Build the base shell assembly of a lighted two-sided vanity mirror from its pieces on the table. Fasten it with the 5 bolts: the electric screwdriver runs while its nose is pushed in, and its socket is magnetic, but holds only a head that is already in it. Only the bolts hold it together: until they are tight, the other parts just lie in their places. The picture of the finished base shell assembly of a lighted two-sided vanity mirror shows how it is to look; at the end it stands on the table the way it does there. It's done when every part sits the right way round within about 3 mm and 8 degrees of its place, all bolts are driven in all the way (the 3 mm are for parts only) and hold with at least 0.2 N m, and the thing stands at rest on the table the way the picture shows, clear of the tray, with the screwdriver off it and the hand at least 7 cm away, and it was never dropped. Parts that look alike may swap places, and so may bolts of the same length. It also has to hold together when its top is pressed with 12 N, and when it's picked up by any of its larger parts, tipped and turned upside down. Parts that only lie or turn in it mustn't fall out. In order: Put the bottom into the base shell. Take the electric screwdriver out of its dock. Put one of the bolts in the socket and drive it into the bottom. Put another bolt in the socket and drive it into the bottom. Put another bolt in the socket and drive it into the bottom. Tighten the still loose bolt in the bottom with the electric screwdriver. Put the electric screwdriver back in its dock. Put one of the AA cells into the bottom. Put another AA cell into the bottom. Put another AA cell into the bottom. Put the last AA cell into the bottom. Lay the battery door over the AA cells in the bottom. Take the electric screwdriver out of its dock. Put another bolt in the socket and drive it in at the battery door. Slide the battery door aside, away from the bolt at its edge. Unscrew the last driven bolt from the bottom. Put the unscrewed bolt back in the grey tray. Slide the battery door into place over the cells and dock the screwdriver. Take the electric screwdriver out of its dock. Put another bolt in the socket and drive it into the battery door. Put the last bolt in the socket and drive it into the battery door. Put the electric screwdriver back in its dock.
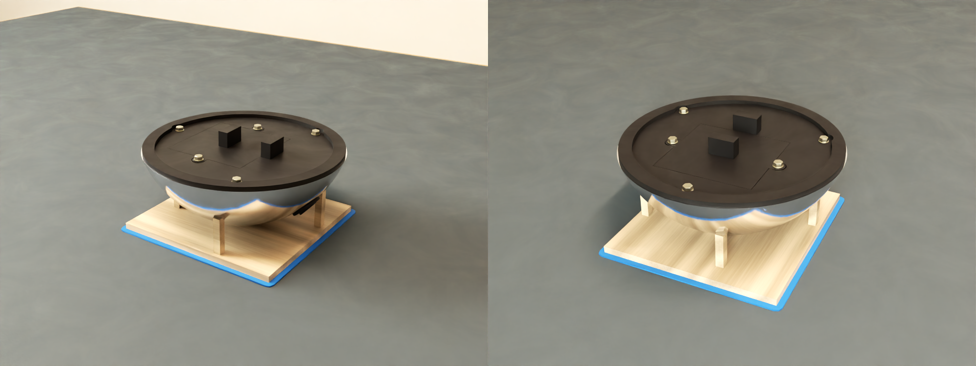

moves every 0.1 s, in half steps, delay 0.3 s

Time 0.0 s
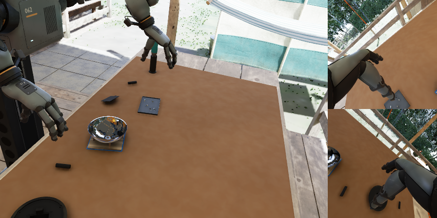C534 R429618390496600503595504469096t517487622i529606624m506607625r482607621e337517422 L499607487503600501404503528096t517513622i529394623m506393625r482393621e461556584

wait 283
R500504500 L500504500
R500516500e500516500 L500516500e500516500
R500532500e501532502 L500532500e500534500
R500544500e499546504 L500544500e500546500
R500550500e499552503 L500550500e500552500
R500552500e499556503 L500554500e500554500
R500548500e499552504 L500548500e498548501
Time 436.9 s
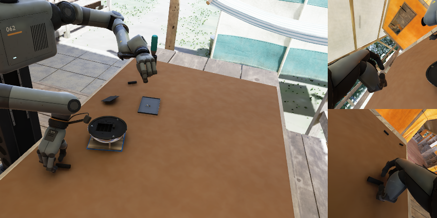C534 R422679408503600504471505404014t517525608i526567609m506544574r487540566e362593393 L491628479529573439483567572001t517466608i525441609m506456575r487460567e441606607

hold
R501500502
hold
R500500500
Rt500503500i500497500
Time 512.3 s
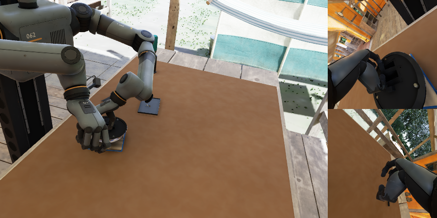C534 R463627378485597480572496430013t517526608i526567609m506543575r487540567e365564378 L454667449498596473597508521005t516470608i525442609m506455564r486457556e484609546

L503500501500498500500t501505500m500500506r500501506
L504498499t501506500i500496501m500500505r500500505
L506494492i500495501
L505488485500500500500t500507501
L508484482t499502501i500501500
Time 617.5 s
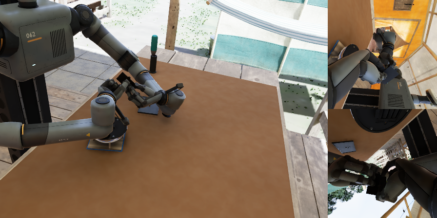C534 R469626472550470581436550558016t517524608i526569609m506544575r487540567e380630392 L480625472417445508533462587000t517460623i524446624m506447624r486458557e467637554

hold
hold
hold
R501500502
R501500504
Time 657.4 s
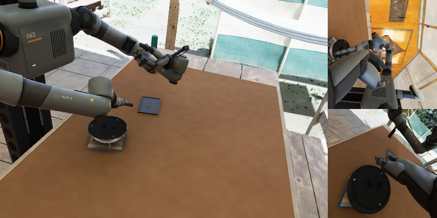C534 R462657456497600496533505594048t571587586i534646593m506656597r478648593e392580381 L486596495417445494519462590029t516476623i526431625m506431624r487460567e464627579

R514500533500492500500 L501500538500490500500 B492500547
R511500530500492500500 L499500534500492500500 B490499554
R507498525500492500500 L496500531498494501500e481488524 B489499561
R506498521500494500500 L495500527498494501500 B488499566
R504498522499494498500 L494498524500494500500 B487499571
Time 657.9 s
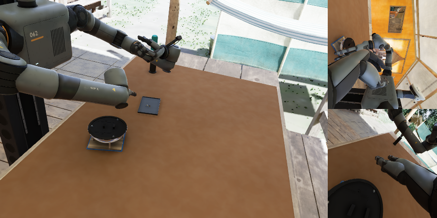C534 R467657478498600495514505599048t571587586i534646593m506656597r478648593e408581390 L483596520419445477500462592029t516476623i526431625m506431624r487460567e447626597

R502500518 L494500519500496500500 B486499576
R500500517500496500500 L493498517500496500500 B486499580
R499500515500496500500 L493498515500496500500 B485499580
R499500509 L494500508 B485499581
R499498503500498500500 L495500504 B485499581
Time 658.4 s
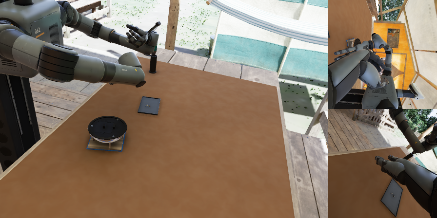C534 R465657513500600495482505598048t571587586i534646593m506656597r478648593e434582411 L466596559431445454471462588029t516476623i526431625m506431624r487460567e409624621

L498500501500500500500 B485499581
B486499579
R499500496500502500500 L501498496 B487499574
R503500490 L509498488500502500500 B487499569
R507500485500504500500 L512500485500504500500 B488499563
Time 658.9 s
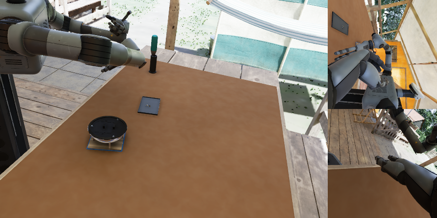C534 R450657546501600495451505587048t571587586i534646593m506656597r478648593e453582441 L436596590449445434445462574029t516476623i526431625m506431624r487460567e363623631

R510500480502506499500 L515500484500506500500 B490499557
R510500480502506499500 L518498485500506500500 B491499550
R512500479500506500500 L522500484500506500500 B492499541
R515500478498506501500 L526500482500506500500 B494499534
R515500476500508500500 L527500480500506500500 B496499524
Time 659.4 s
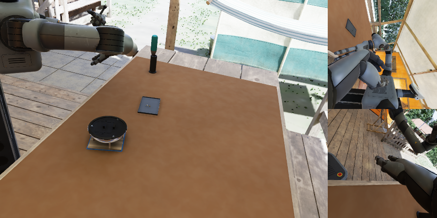C534 R434657564503600496434505575048t571587586i534646593m506656597r478648593e460582464 L411596604464445425430462561029t516476623i526431625m506431624r487460567e328624628

R516502473500508500500 L529500479500508500500 B497499515
R520502472500508500500 L531500478501508502500
R516500473500508500500 L529498479501508502500
R512500479500506500500 L522500484500506500500
R507500489 L512500492
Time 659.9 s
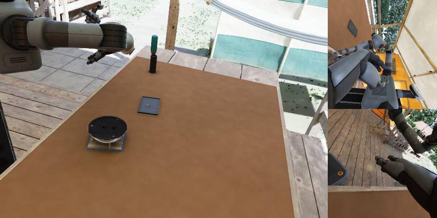C534 R430657566503600495432505573048t571587586i534646593m506656597r478648593e462580469 L406596605466445424428463559029t516476623i526431625m506431624r487460567e320627625

R503498497500502500500 L503500497
R500498500
hold
hold
hold
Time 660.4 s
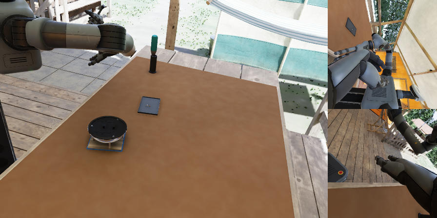C534 R432657562503600496435505576048t571587586i534646593m506656597r478648593e462580463 L410596602464445425431462561029t516476623i526431625m506431624r487460567e326628625

L500500500500502500500
L500500500500500500500
hold
hold
hold
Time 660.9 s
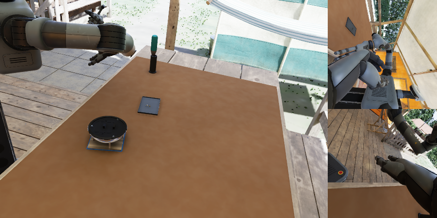C534 R432657562503600496435505576048t571587586i534646593m506656597r478648593e462580463 L410596602463445425431462562029t516476623i526431625m506431624r487460567e326628625

hold
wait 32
R502496499501502504500
R504490501503506508500
R511484502503512514500
R517480505504516518500
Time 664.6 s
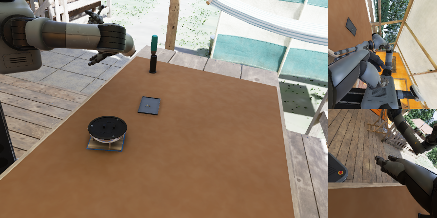C534 R432657562503600496435505576048t571587586i534646593m506656597r478648593e461580463 L410596602464445425431462561029t516476623i526431625m506431624r487460567e326628625

R524478508505518520500
R531478510506520523500
R539476514508522527500
R543478514506524528500
R546480515506524528500
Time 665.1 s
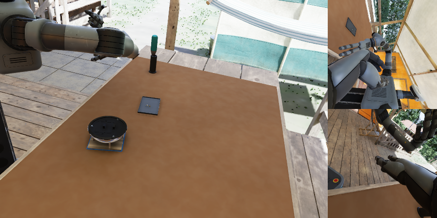C534 R436652563489599499444495583048t571587586i534646593m506656597r478648593e461582459 L410596602464445425431462561029t516476623i526431625m506431624r487460567e326628625

R548480517508524527500
R549482519508524527500
R549484519508524527500
R550486520508524527500
R550486520508524527500
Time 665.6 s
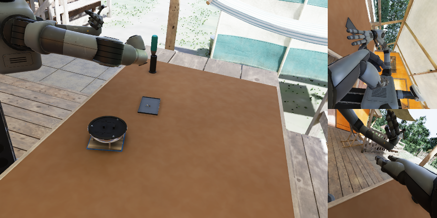C534 R447645568465593510467478592048t571587586i534646593m506656597r478648593e460589456 L410596602464445425431462561029t516476623i526431625m506431624r487460567e326628625

R550488520508522527500
R550488520508524527500
R548488521506524528500
R550488520506524528500
R549490523508524527500
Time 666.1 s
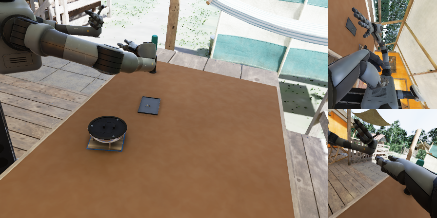C534 R461640575446580525495467594048t571587586i534646593m506656597r478648593e460597457 L410596602464445425431462561029t516476623i526431625m506431624r487460567e326628625

R549492523508524527500
R549492523508524527500
R549490523508524527500
R548492521508524527500
R546492522508524527500
